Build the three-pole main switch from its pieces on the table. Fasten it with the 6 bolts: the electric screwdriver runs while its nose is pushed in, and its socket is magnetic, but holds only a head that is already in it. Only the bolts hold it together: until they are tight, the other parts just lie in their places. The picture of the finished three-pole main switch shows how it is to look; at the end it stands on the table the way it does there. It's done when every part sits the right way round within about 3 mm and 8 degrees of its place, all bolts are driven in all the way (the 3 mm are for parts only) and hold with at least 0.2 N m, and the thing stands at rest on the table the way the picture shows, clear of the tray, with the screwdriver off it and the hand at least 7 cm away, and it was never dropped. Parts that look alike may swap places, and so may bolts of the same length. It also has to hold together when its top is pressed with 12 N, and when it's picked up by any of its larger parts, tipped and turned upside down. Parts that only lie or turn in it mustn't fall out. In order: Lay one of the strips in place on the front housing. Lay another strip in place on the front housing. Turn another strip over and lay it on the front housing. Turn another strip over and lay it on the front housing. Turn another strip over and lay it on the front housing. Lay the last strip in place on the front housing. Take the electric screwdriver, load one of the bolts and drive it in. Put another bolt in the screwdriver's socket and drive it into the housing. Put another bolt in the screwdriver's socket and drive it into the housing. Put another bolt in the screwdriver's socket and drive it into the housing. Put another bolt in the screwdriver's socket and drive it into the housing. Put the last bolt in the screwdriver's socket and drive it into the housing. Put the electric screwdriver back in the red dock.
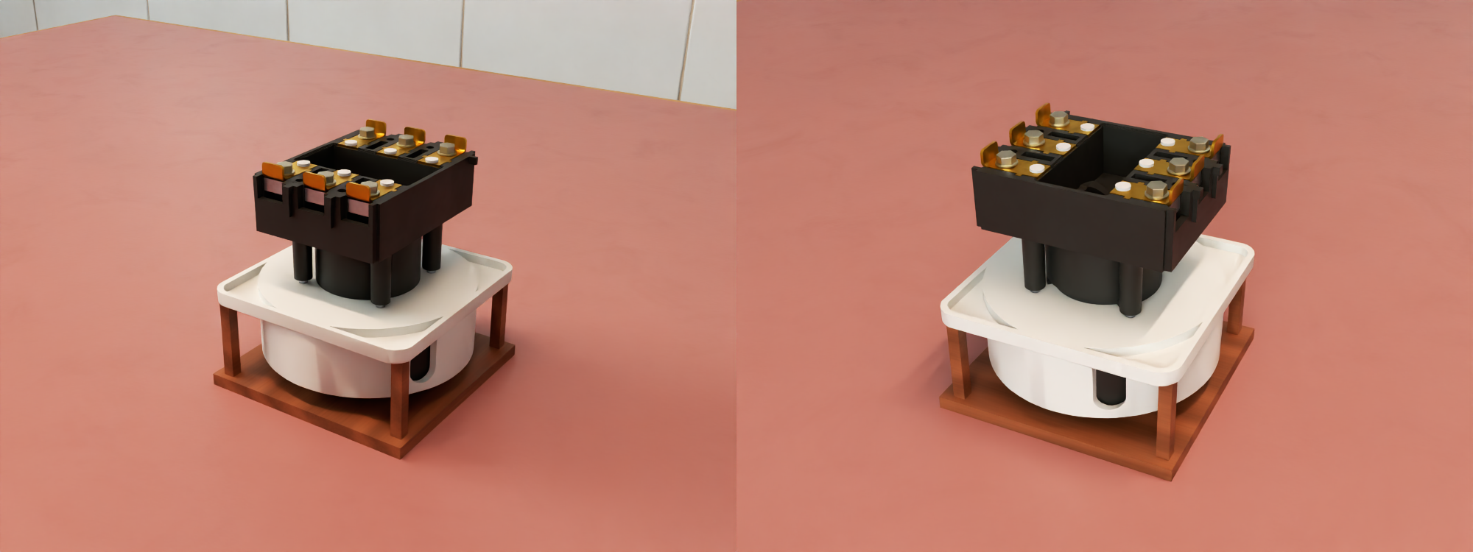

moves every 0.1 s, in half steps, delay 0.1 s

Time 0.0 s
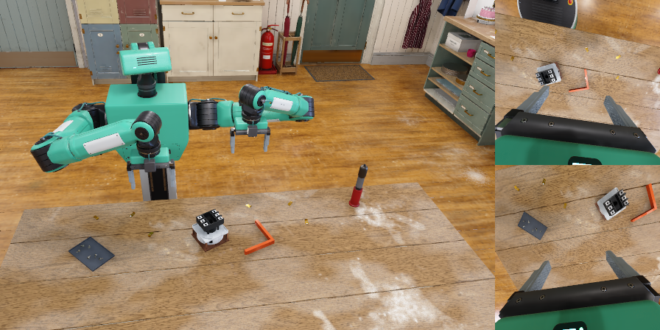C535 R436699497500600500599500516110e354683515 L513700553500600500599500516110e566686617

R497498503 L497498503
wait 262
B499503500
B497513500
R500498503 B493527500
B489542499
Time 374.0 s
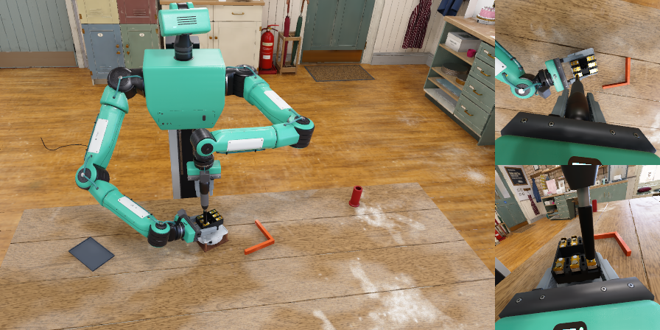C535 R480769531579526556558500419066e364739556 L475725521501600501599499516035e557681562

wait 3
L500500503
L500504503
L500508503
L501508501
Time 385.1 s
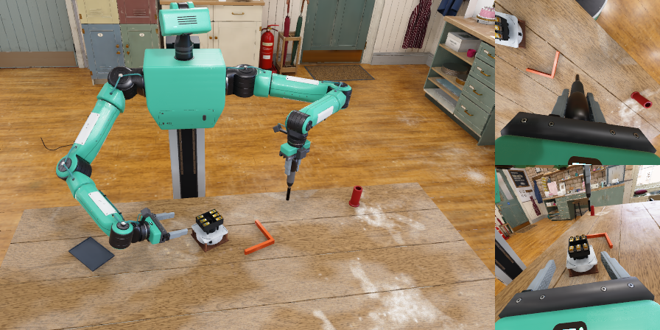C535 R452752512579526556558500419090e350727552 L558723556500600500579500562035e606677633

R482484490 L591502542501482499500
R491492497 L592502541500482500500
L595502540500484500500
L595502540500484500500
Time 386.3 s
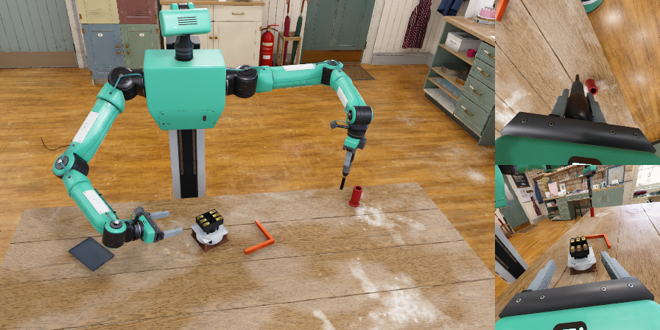C535 R449749509579526556558500419090e348725551 L619727582499600501550500587034e604668673

L575502535499486499500
L561506529500488500500
L545506522501492499500
L531506514501494499500
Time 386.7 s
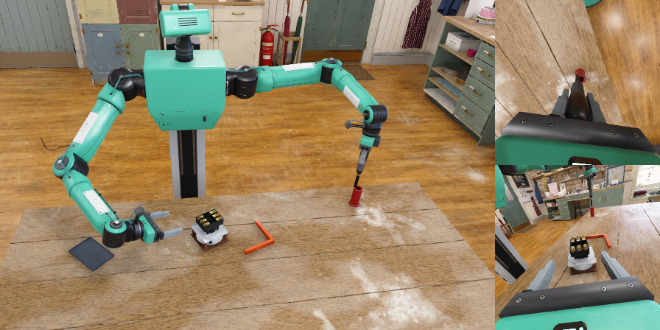C535 R449749509579526556558500419090e347725551 L634729589499600501541500591034e603668676

L517504508
L506500506
hold
hold
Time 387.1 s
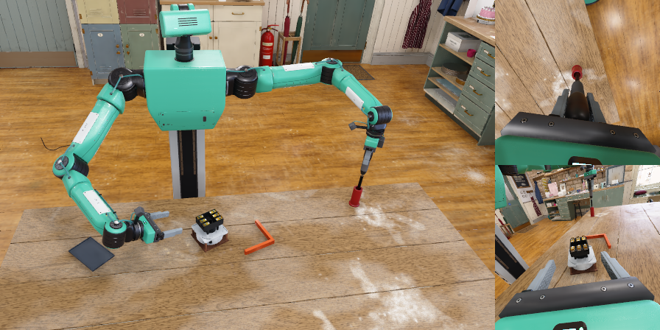C535 R449749509579526556558500419090e347725551 L638730590499600501540499592034e603668676

hold
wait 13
L497502500
L494514500499500499500
L494532500
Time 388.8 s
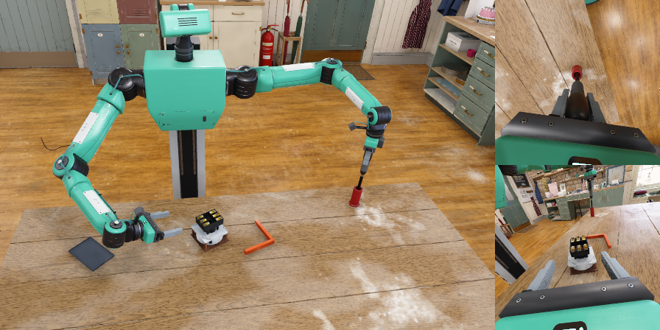C535 R449749509579526556558500419090e347725551 L638731590499600501540499592034e603668676

L497548500
L497558500
L497558500
L496546501
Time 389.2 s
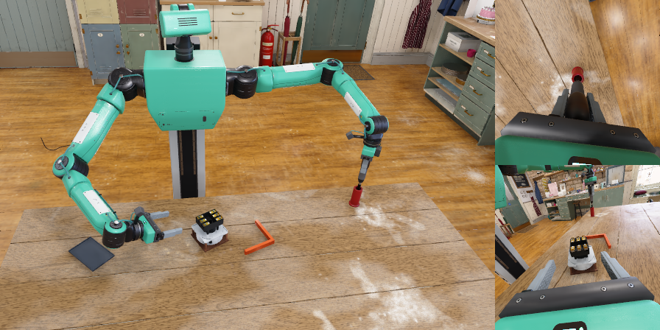C535 R449749509579526556558500419090e347725551 L637743589500600501540499592034e603668674

L497532503
L499516504
L499504501
hold
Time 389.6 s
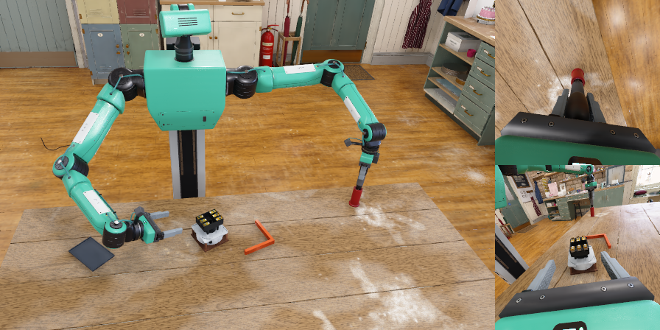C535 R449749509579526556558500419090e347725551 L637750589500600501540500592034e604668673

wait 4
L497496503
L497498503
L497500503
L497500503
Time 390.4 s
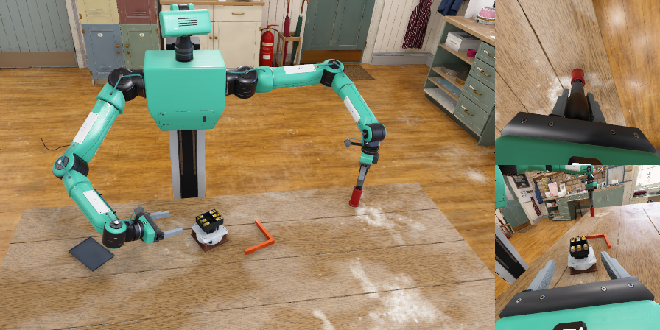C535 R449749509579526556558500419090e347725551 L637750590500600501540500592034e604669673

L499500501
L499500501
L497500503
L497500503
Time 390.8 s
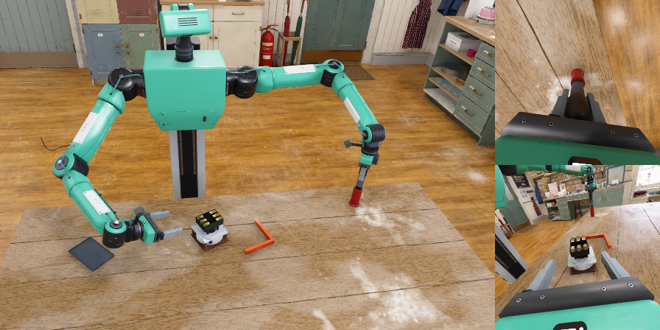C535 R449749509579526556558500419090e347725551 L637751590500600501540500592034e604669672

hold
L497498503
L497500503
L497500503
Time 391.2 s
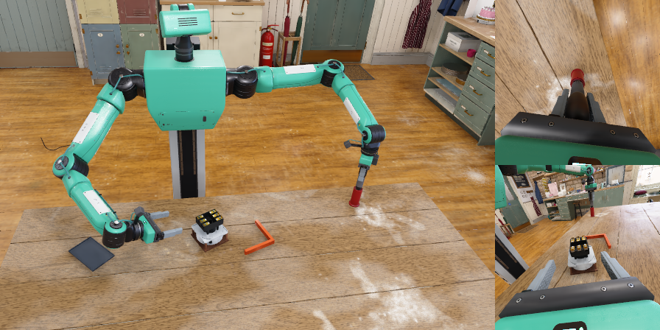C535 R449749509579526556558500419090e347725551 L637752590500600501540500592034e604669672

L497500503
L497500503
hold
L499498501
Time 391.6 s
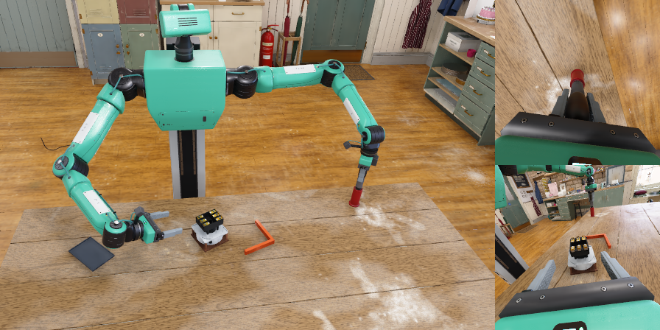C535 R449749509579526556558500419090e347725551 L637753590500600500540500592034e604669672

L499498501
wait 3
L497498503500498500528
L497500503
hold
hold
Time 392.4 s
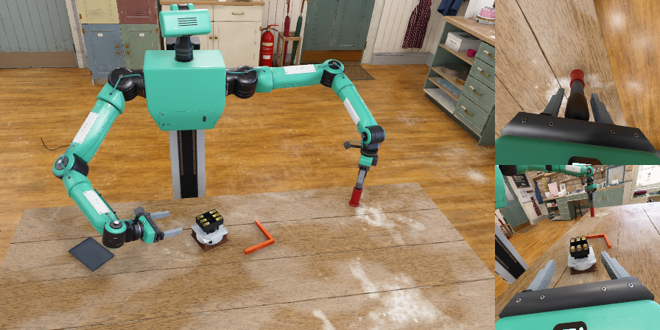C535 R449749509579526556558500419090e347725551 L637753590499600501539500592062e604669672

hold
L497490500
L497480500
L499462501
L499442501
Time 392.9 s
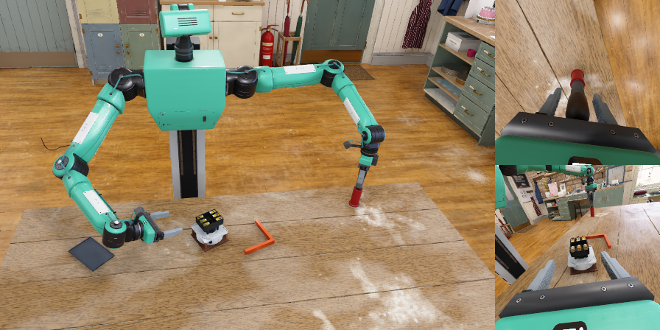C535 R449749509579526556558500419090e347725551 L637752590499600501539500592062e604669672

L499426501
L497420503
L497428503
L496440501
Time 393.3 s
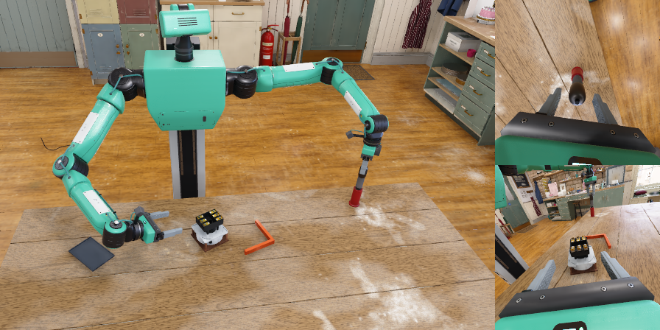C535 R449749509579526556558500419090e347725551 L637738590500600500539500592062e603667675

L496456499
L497468500
L499480501
L499490501
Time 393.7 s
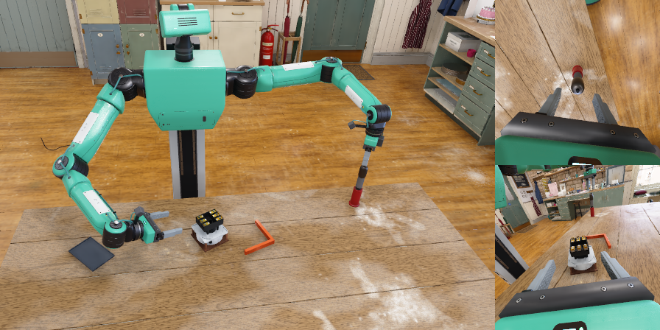C535 R449749509579526556558500419090e348725551 L637729590500600500539500592062e603666676

hold
hold
hold
hold
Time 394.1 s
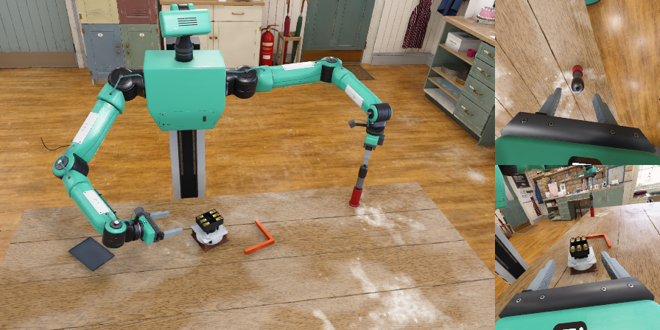C535 R449749509579526556558500419090e348725551 L637728590499600501539500592062e603666676

hold
hold
hold
hold
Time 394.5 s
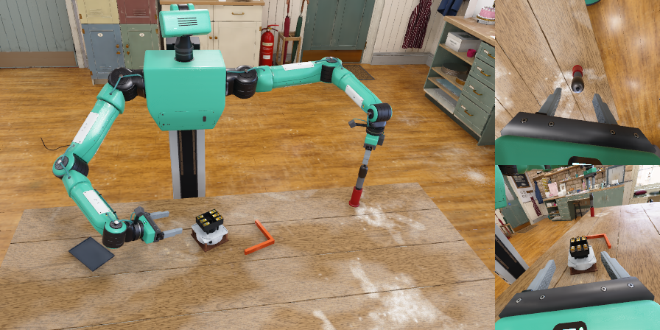C535 R449749509579526556558500419090e347725551 L637728590499600501539500592062e603666676

hold
hold
hold
hold
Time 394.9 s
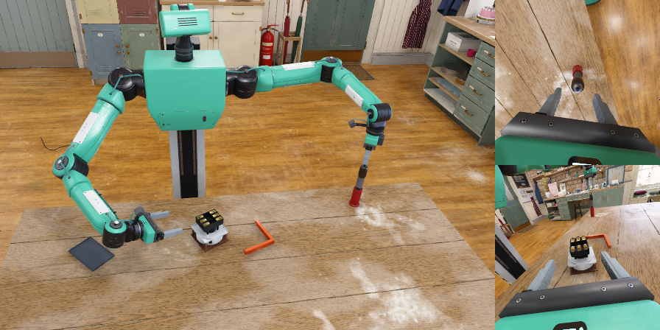C535 R449749509579526556558500419090e347725551 L637728590499600501539500592062e603666676

done
